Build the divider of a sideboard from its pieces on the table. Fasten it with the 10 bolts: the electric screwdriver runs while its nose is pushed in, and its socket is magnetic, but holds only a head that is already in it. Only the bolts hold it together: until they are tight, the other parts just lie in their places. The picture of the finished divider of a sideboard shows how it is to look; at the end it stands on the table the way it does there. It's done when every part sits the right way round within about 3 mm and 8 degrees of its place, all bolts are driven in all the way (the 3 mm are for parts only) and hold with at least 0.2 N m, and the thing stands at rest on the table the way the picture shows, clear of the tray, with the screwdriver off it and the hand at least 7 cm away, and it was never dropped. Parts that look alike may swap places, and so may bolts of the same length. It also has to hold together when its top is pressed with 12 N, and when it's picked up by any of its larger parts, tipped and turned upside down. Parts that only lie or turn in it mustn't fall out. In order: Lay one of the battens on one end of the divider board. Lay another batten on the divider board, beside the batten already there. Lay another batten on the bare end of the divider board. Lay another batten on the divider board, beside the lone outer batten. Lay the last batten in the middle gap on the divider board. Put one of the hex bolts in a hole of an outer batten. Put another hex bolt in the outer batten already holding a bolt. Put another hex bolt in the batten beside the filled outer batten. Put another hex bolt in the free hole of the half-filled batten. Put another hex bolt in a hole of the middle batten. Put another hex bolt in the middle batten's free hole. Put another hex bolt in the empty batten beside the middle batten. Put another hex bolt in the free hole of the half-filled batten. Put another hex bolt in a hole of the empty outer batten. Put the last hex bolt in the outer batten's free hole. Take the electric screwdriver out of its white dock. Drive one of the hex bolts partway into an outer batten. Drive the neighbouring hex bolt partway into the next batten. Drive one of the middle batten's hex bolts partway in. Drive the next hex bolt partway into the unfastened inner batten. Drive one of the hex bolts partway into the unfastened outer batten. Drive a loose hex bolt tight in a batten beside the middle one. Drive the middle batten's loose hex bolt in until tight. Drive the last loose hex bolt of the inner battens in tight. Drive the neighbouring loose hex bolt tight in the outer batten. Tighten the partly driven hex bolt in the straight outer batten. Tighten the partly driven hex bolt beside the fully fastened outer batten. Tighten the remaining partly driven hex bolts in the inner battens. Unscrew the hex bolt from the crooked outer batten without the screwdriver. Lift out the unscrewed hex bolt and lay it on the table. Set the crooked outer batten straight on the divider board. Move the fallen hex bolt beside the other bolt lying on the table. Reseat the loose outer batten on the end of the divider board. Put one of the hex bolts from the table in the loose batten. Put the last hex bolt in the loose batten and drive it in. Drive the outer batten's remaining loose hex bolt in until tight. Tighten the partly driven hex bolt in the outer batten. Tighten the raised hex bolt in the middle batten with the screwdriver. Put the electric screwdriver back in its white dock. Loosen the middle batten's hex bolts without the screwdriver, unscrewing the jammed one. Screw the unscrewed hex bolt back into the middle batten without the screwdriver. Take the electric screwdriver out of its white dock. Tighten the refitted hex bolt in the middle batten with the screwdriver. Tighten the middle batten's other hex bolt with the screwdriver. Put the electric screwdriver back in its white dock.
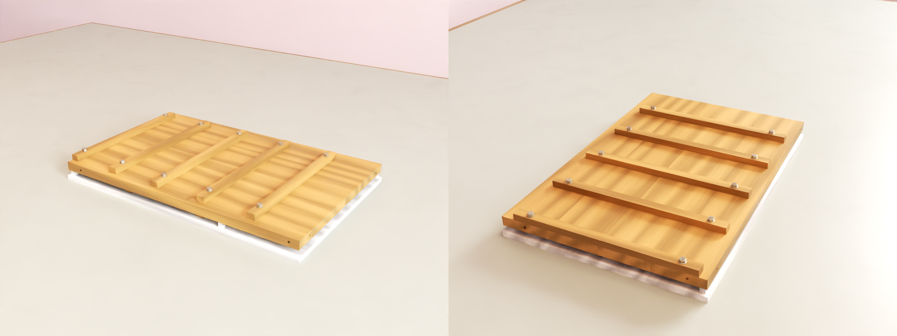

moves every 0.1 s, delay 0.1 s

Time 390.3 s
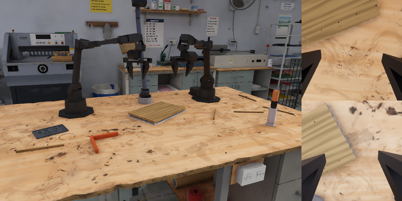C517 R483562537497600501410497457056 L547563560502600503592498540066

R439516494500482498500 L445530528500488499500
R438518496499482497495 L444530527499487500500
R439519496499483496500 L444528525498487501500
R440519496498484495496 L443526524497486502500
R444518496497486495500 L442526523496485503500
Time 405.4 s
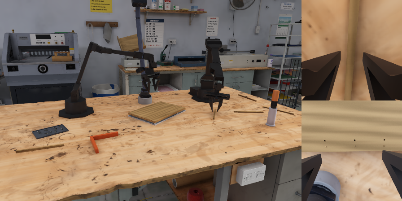C517 R503591588500600501435501424066 L603618567505600501408504538024

hold
L499503499
hold
L499500499500500500476
hold
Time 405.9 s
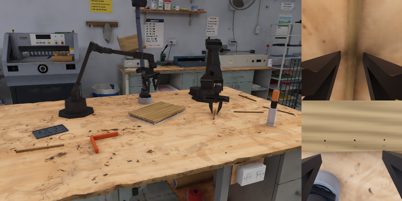C517 R503591588500600501435501424066 L603621567505600501408505539024

hold
hold
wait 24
R502492500 L499495497498500500500
R499488496501501497500 L499489494497500500500
R494487488503503497500 L499479493496500500500
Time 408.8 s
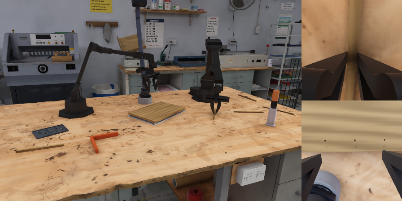C517 R503591588500600501435501424066 L603622567505600501408505539008

R486489474507507497500 L500467493
R479488459510511496500 L498457493496501500500
R474490448512515495500 L494453495496504500500
R470492443512518495500 L484457501497512500500
R467494444512520494500 L468468509499522500500
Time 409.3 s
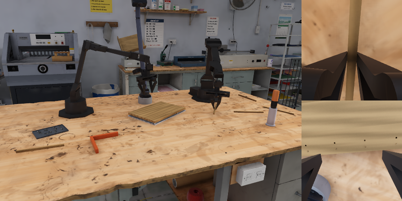C517 R496592576500599511427508432066 L603612567506600501409505540008

R466495446512522493500 L453478516500532500500
R465495447511523491500 L442485519501538500500
R464496447510525490500 L438489522501542500500
R463497447509526489500 L436493522501543500500
R462497447508528489500 L436494522501543501500
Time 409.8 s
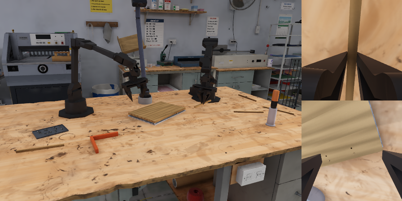C517 R482594553512596525411522460066 L583607574507600502438503578008

R462497447506529488500 L436494523501543501500
R461497447505530488497 L436493523501543501500
R460497447503531488507 L436494525500542501500
R459497447502532488500 L436495526500542501500
R458497447501533488500 L437495527500541501500
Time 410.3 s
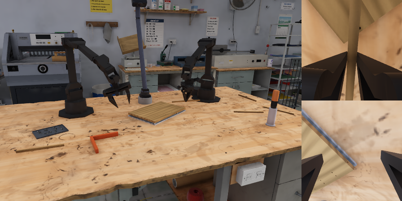C517 R466596532534591524406535500063 L559607584507600500494501600008

R456498447499534488500 L437495528500541501500
R454499447498534488500 L437494529499540502500
R452499447497534489503 L439495529499539502500
R450500447496534490500 L442495528499536502500
R449501448496534491495 L451495524499530502500
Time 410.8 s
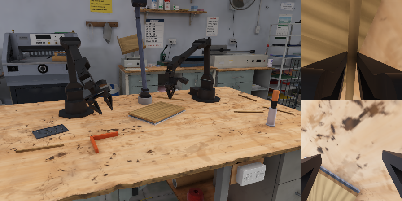C517 R445599509554584501425548545066 L533606598505600497554500584008

R447504450496533493500 L465495517499520502500
R446505452496532494500 L479494509499511502500
R444506453495532495500
R442506453495531495500
R441504451494530496500 L495495499
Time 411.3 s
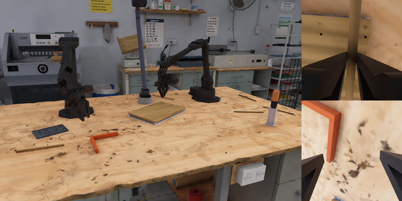C517 R426601491555579475451555567061 L525606603504600496568500573008

R441503452494528497500
R444502455493526498500
R452500461493522499500
R465498471495515500500
R478496481496509500500
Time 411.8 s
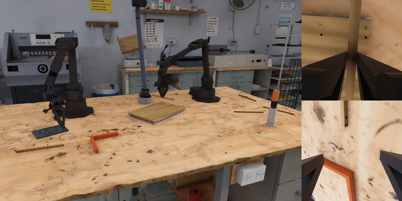C517 R404604476545575452479561576061 L524606603504600496568500573008

R489495488
hold
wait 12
L498494498
L503493496498501502500
L512494492
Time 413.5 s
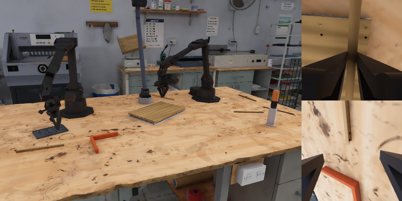C517 R401604473543575449483562577061 L524606603504600496568500573008

L524497486
L532498482
L535500480
L530505484498500502500
L521511490499500501500
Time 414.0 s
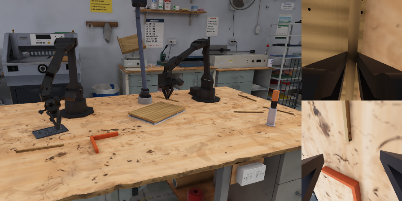C517 R401604473543575449483562577061 L535609598504600496569500572008

L511512495
L504508498499500501500
L501505499
L500503499500501500500
hold
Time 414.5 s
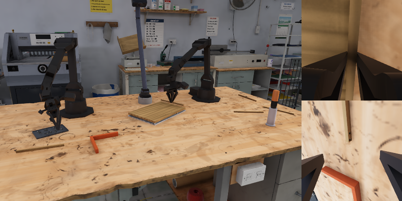C517 R401604473543575449483562577061 L539613596504600496569500572008

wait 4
L499499499
L498499500
L498501501
L497502501
L497502501500499501500
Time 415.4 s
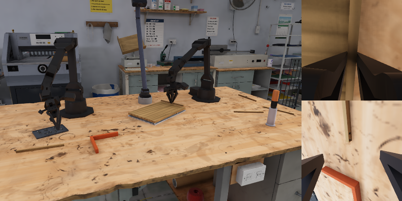C517 R401604473543575449483562577061 L539614597505600496570500572008

L497502501
L499502501
L500503501500500500500
L501503501
L502504501501500499500
